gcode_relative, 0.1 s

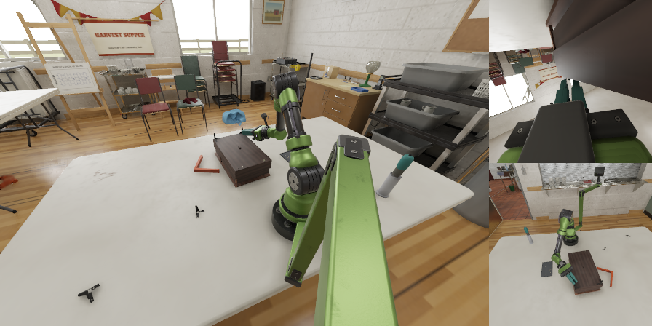R 375 -383 121, 95 -17 -25, 17 98 0, 10. Camera 16 421 561, 33 -73 -60, -91 -41 0

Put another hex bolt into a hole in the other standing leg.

G91 G1 X-3.0 Y0.3 Z6.8 A0.7 B0.3 C0.0 S10.0
